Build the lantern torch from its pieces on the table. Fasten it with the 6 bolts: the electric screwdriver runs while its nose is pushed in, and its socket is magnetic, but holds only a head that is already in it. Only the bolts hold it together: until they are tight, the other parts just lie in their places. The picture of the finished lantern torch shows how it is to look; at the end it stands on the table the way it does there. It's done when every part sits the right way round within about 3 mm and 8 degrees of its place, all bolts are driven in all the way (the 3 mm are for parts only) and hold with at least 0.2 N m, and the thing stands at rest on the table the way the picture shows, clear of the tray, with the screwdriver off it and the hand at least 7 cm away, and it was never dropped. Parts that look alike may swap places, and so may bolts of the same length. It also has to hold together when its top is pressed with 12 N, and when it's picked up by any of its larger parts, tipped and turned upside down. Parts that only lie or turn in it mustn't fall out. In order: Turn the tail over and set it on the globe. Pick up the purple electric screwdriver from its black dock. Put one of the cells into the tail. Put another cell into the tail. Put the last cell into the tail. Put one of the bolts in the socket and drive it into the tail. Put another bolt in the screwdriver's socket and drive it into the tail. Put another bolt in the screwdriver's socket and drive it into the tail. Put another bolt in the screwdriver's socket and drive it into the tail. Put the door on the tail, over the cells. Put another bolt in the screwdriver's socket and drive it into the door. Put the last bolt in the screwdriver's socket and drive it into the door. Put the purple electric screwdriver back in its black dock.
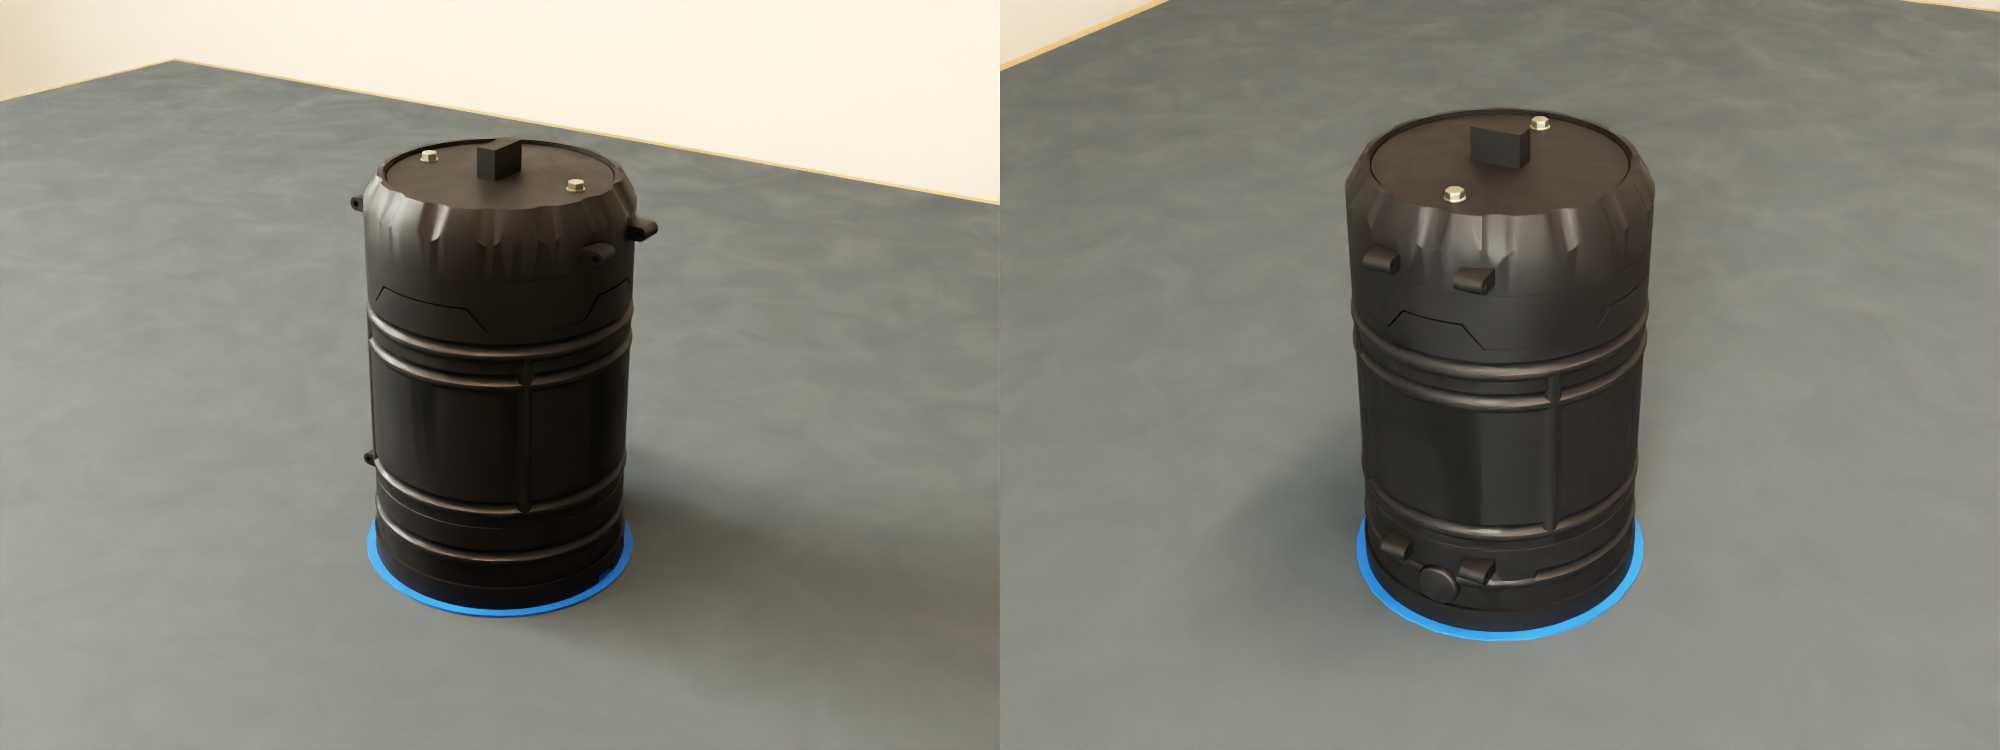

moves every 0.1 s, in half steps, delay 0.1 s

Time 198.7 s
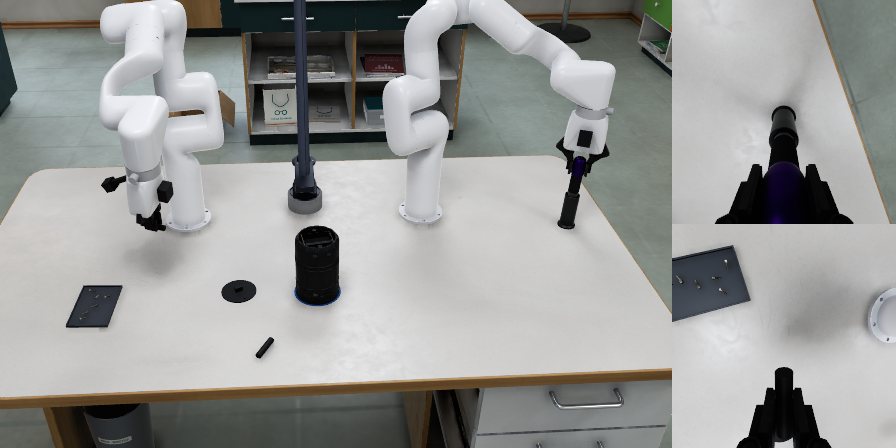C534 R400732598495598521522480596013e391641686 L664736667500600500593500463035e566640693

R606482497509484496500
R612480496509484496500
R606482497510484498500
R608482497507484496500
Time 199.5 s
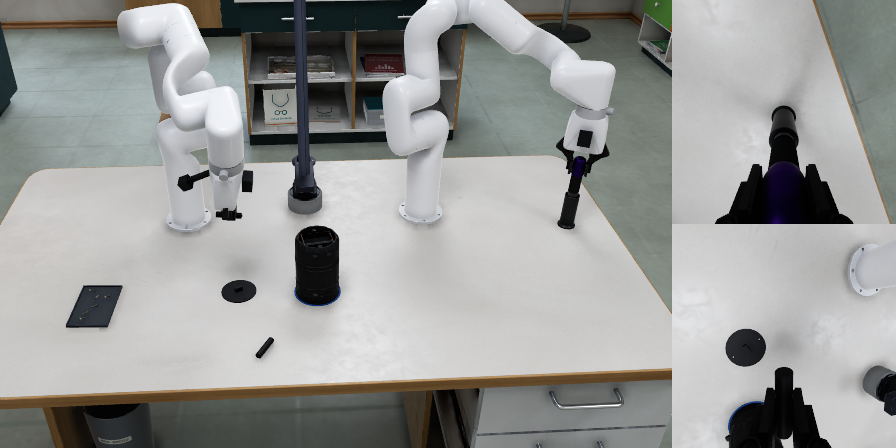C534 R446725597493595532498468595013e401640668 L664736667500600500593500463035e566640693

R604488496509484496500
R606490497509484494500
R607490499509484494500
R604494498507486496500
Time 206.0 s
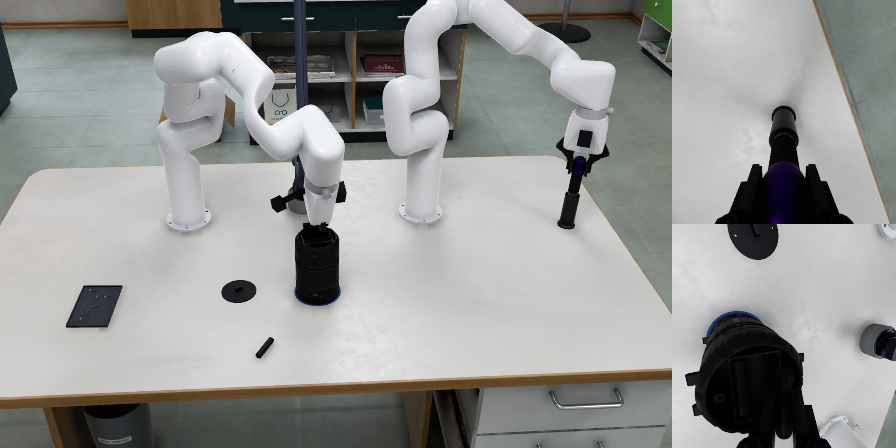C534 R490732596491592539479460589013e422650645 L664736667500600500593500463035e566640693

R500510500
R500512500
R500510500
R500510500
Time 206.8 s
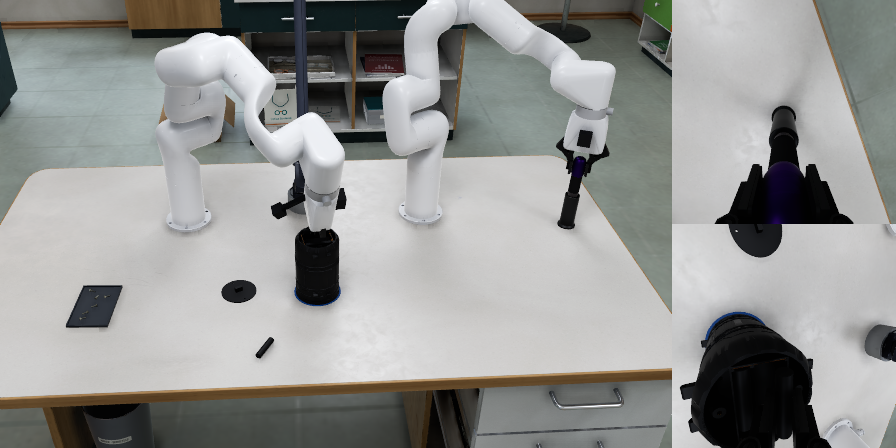C534 R490736596491592539479460589013e423650644 L664736667500600500593500463035e566640693

R500510500
R500508500
R500504500
R500504500
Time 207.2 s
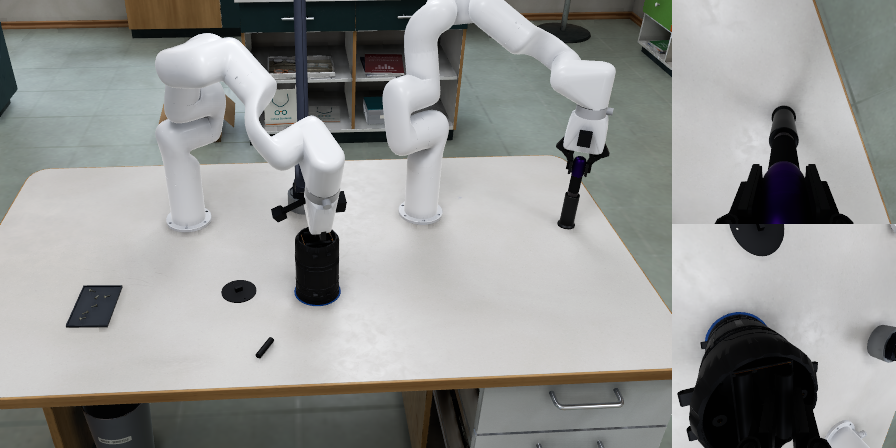C534 R490738596491592539479460589013e423650644 L664736667500600500593500463035e566640693

R500506500
R500506500
R500506500
R500506500
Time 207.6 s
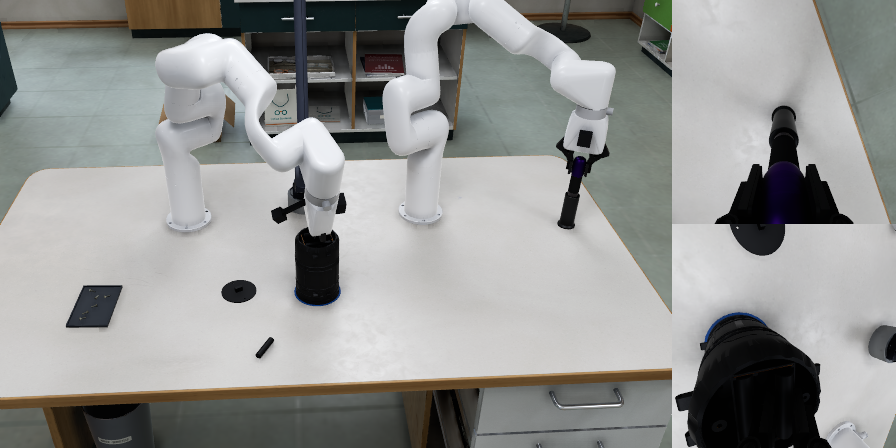C534 R490739596491592539479460589013e423651644 L664736667500600500593500463035e566640693

R500500500
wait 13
R500500500500500500514
R500500500500500500505
hold
hold
hold
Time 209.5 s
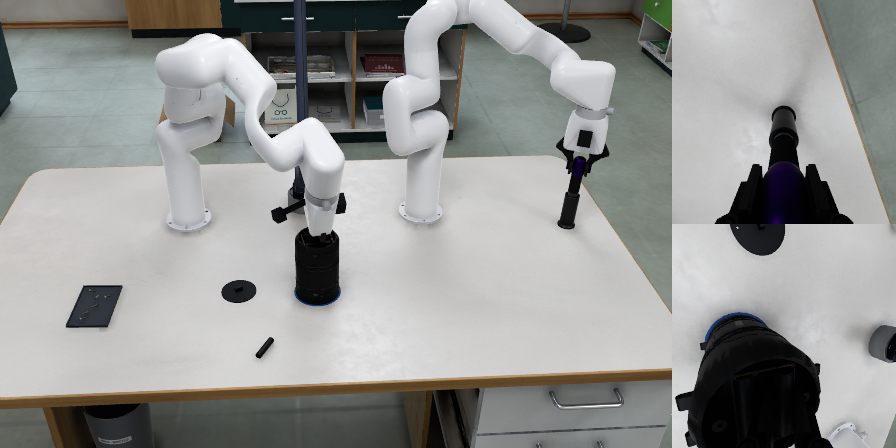C534 R490739596491592539479460589018e423651644 L664736667500600500593500463035e566640693

hold
hold
hold
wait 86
R501490498
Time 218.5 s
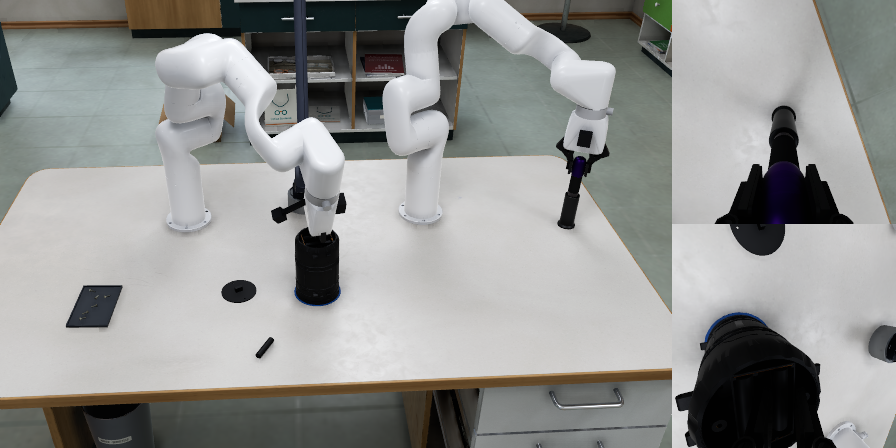C534 R490739596491592539479460589018e423651644 L664736667500600500593500463035e566640693

R502478493
R503458485
R499446480500498500510
R488458458497490497500
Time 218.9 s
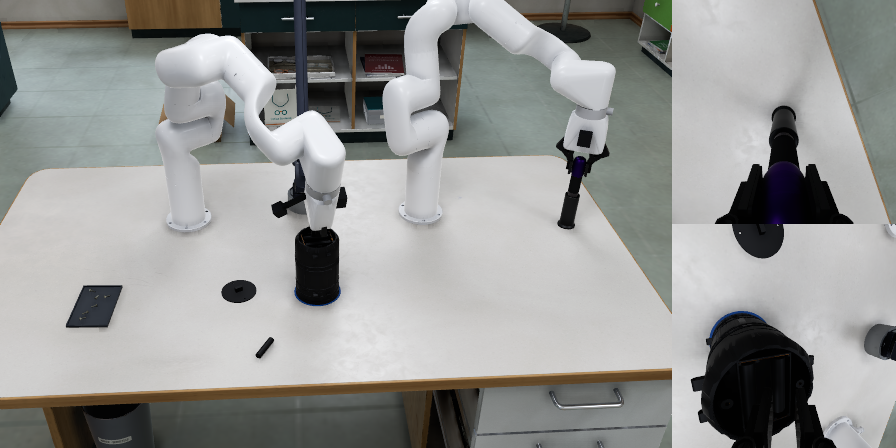C534 R490731593491592539479460589018e423651643 L664736667500600500593500463035e566640693

R474486434493478489500
R460522419489470486500
R459542421486464485500
R458558426486462485500
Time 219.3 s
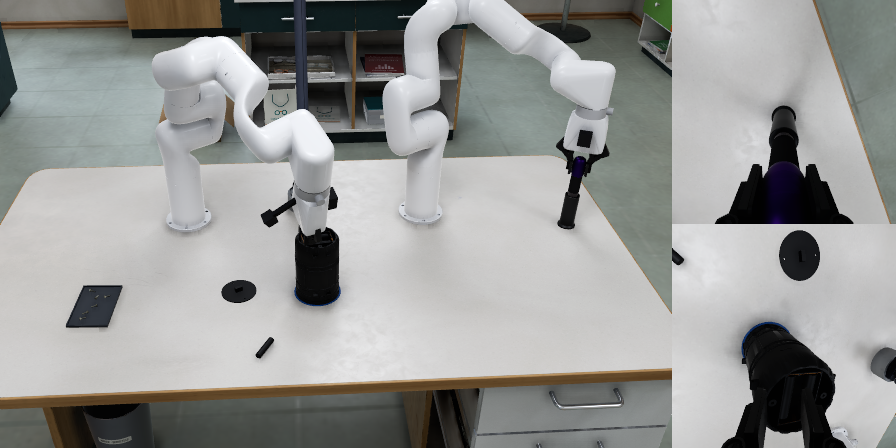C534 R483733578493595530458470585028e422652640 L664736667500600500593500463035e566640693

R453562425484462485500
R457560430482462486500
R457562430482460486500
R457562432483462490500
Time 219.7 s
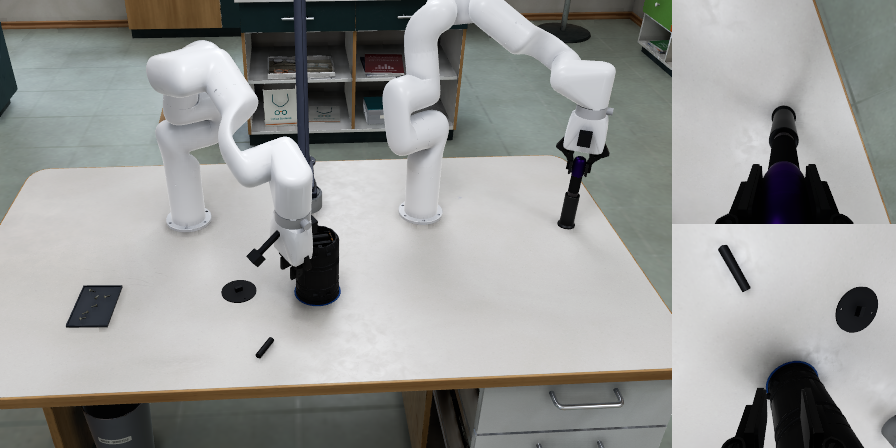C534 R473747561496598517430485570028e420653636 L664736667500600500593500463035e566640693

R459558434481464490500
R466550442484466492500
R465542449486472495500
R479530462489480496500
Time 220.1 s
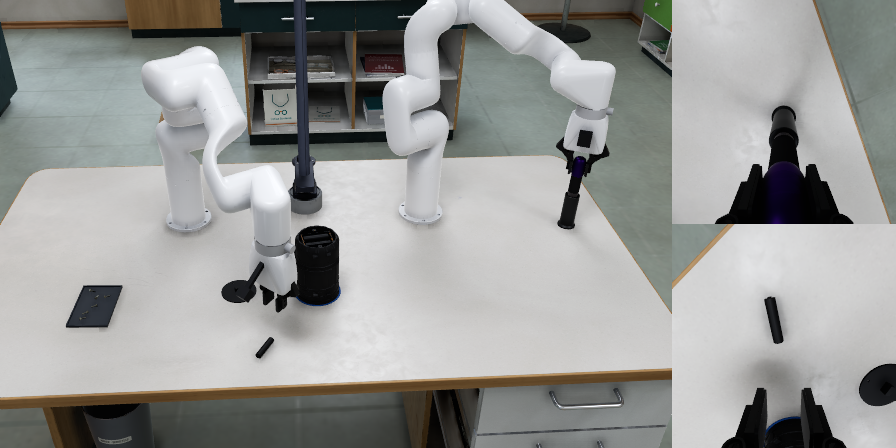C534 R466756550498600507417494555028e418655632 L664736667500600500593500463035e566640693

R484524467491484496500
R486522477493488498500
R490514482496490499500
R495508487496492499500
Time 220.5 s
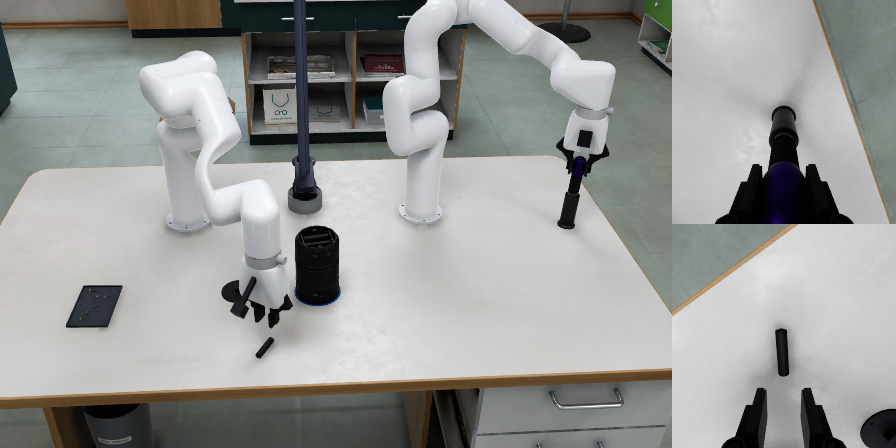C534 R463760545499600503411498546028e418657629 L664736667500600500593500463035e566640693

R493508487496494499500
R493506489
R496504493498498500500
R497502495498498500500
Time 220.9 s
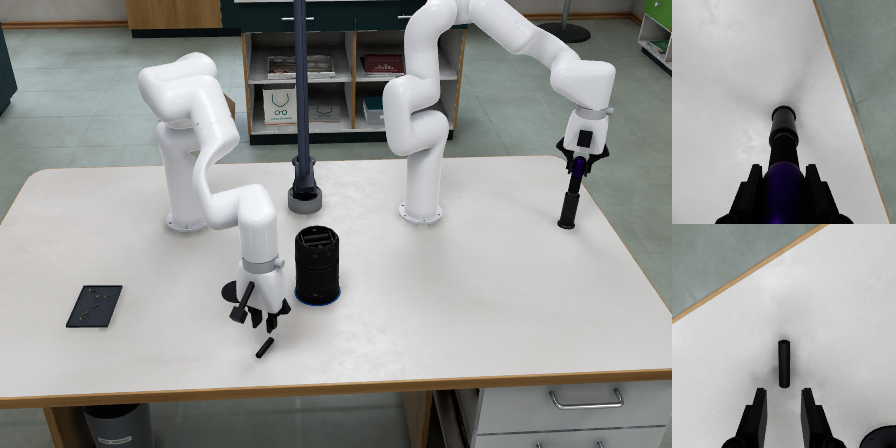C534 R462762543500600501410499544028e417657629 L664736667500600500593500463035e566640693

R497500495
hold
hold
hold
hold
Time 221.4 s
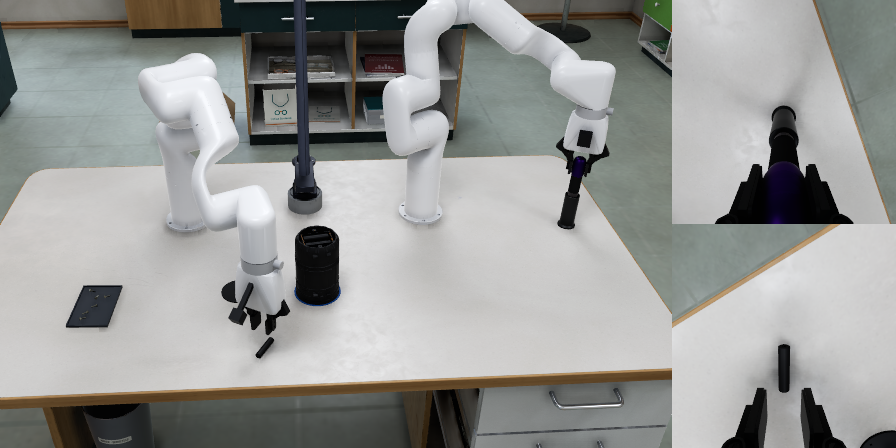C534 R462762542499600500410500543028e417658628 L664736667500600500593500463035e566640693

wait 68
R500502498
R496510493
R492520483
R486530475
R482534469
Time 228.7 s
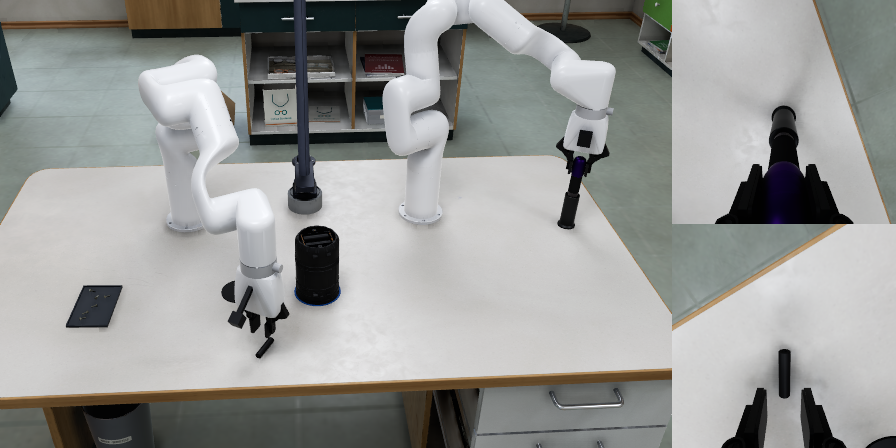C534 R460765539499600500410499543028e418660625 L664736667500600500593500463035e566640693

R486536477
R492534485
R501528494500500498500
R500524498
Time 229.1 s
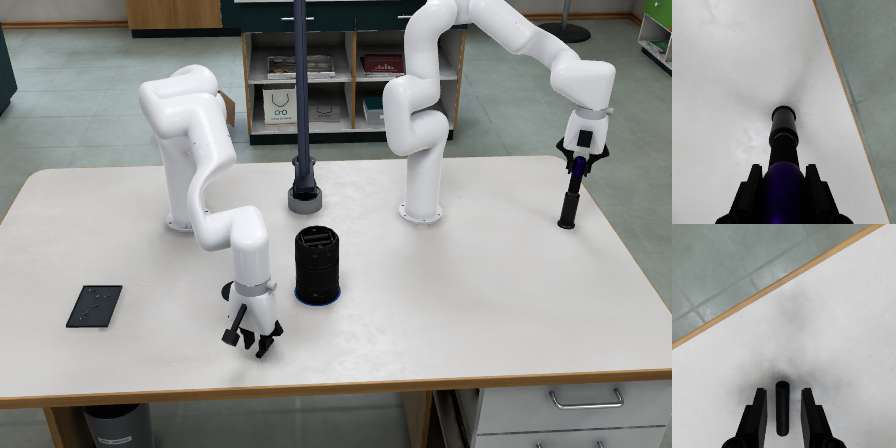C534 R458772535500600500410500543028e418664621 L664736667500600500593500463035e566640693

R500518500
R500516502
R500512500
R500508500
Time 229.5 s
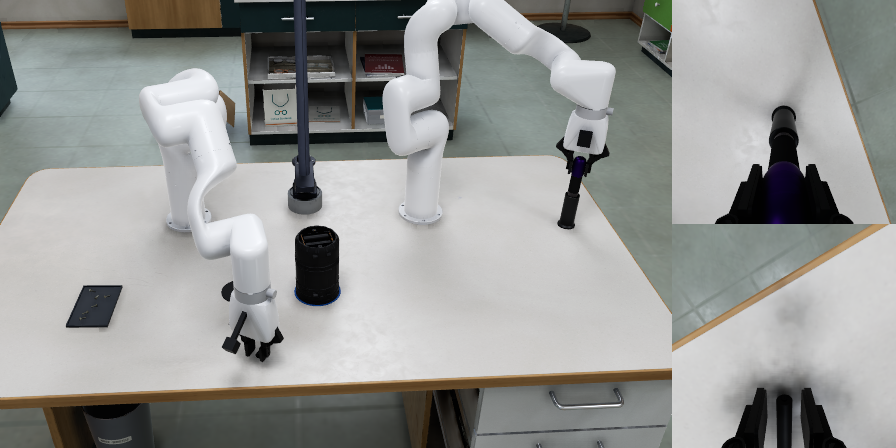C534 R458776535500600500410500543028e419666620 L664736667500600500593500463035e566640693

R501506498
R502504500
hold
R500500500
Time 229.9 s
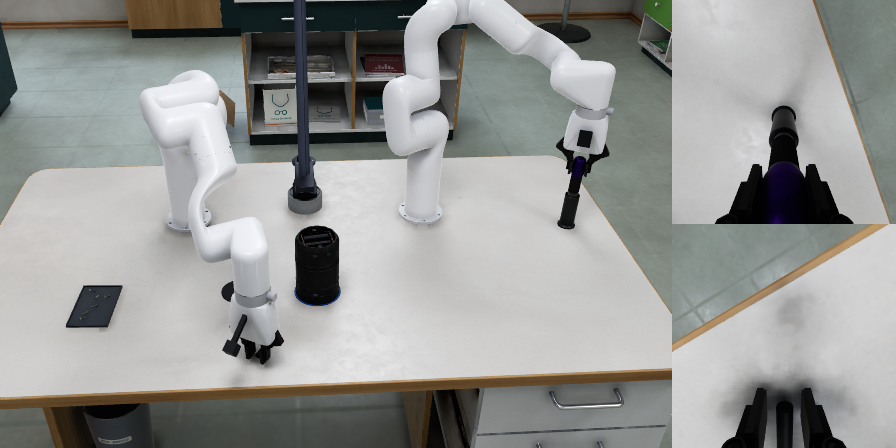C534 R458777535500600500410500543028e419666620 L664736667500600500593500463035e566640693

R500500500500500500472
hold
hold
hold
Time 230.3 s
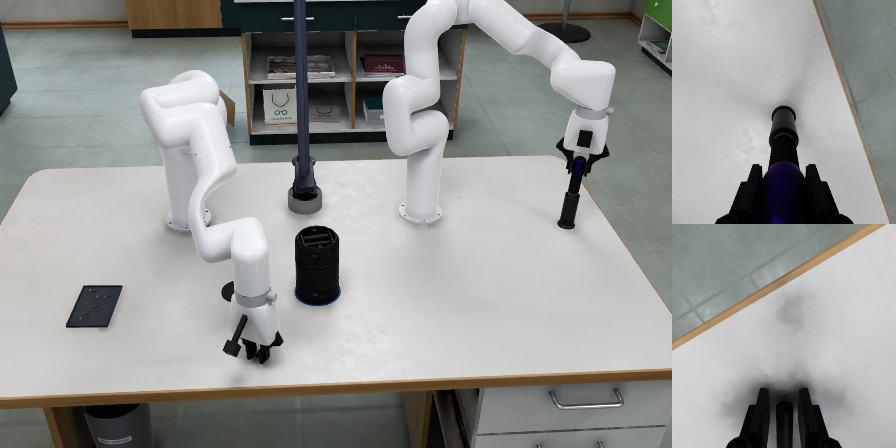C534 R458777535500600500410500543014e419666620 L664736667500600500593500463035e566640693

hold
hold
hold
hold
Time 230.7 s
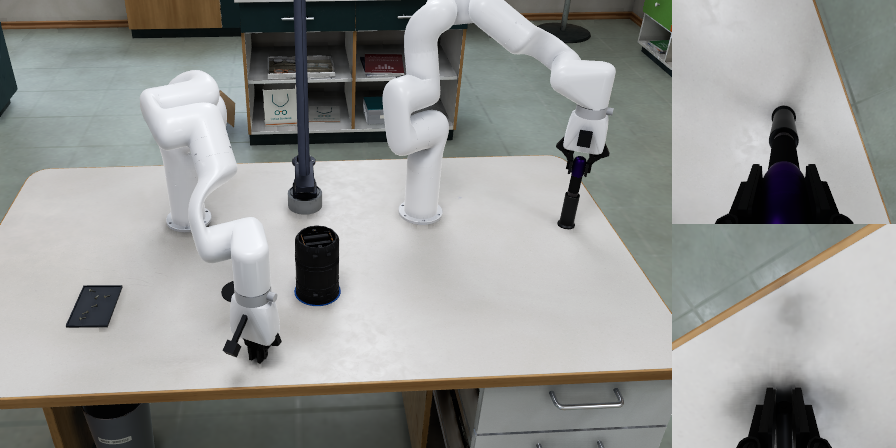C534 R458777535500600500410500543013e419666620 L664736667500600500593500463035e566640693

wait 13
R500498500
R500488500
R500474498
R500454498
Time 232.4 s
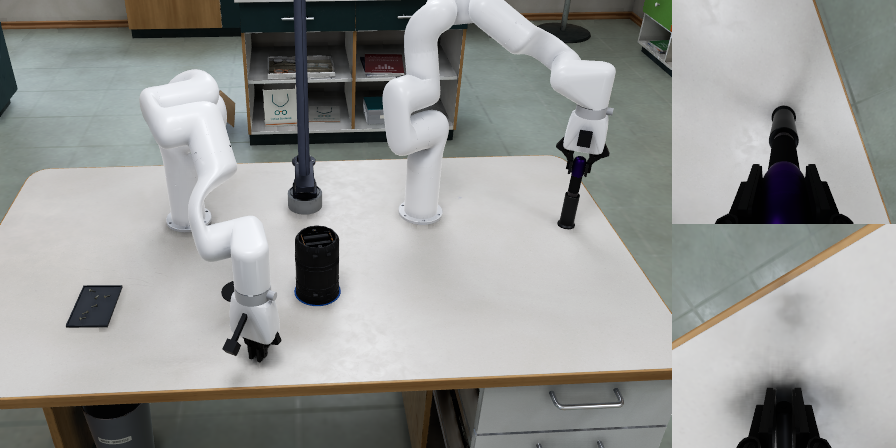C534 R458774535500600500410500543013e419665621 L664736667500600500593500463035e566640693

R499438502500502502500
R505420511499510504500
R512412524499520506500
R520414540498528509500
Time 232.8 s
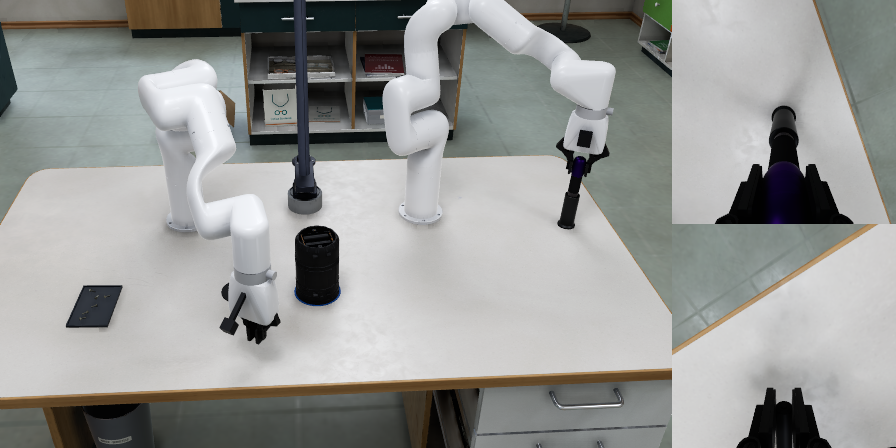C534 R459759537498600499413499550013e418659627 L664736667500600500593500463035e566640693

R525416554496532511500
R530426565496534511500
R532430573496534511500
R532436575495534512500
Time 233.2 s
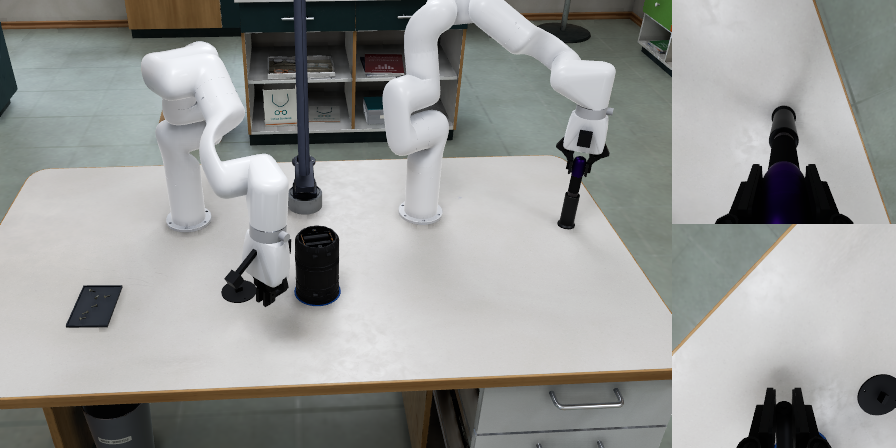C534 R465743550491600497428495569013e418651639 L664736667500600500593500463035e566640693

R535442578495536512500
R537446579495534512500
R536448580495534512500
R538448583493534512500
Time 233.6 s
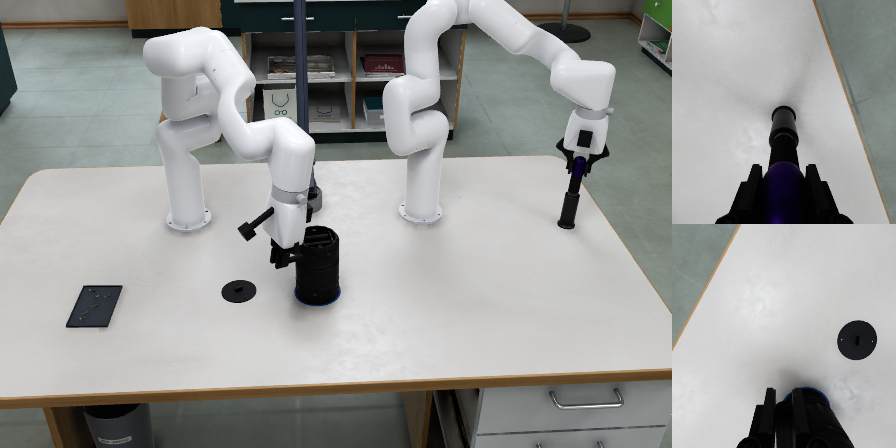C534 R472731566483598495448495585013e417646650 L664736667500600500593500463035e566640693

R539452585492534510500
R538460581492530510500
R534468574492528510500
R532482566494522508500
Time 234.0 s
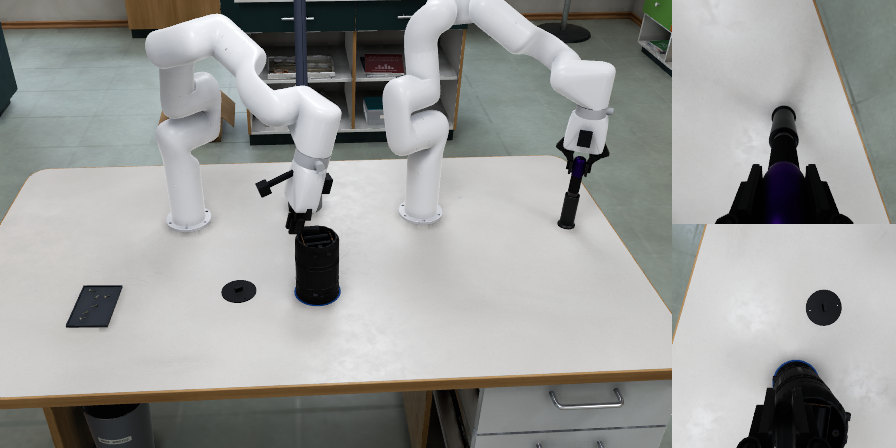C534 R480722583475597494469498595013e416644656 L664736667500600500593500463035e566640693

R528494555495516505500
R515512536497510503500
R509522520
R504526509
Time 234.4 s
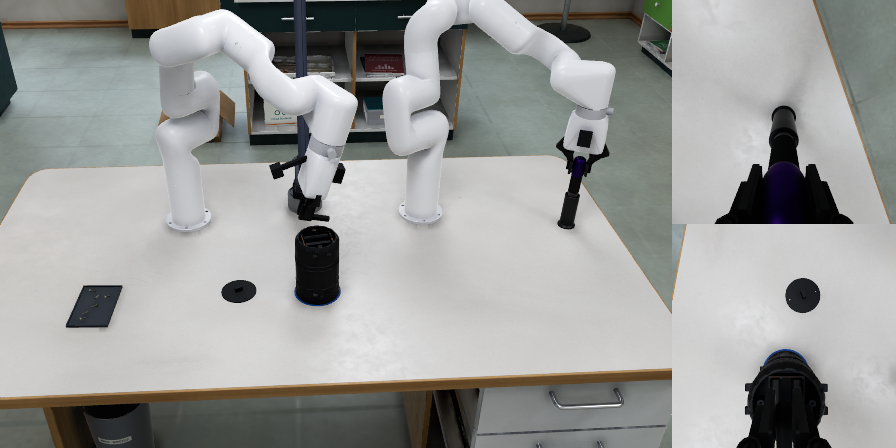C534 R484723592472596493477500597013e417644658 L664736667500600500593500463035e566640693

R502524501
R502518500
R501512498
R500510500
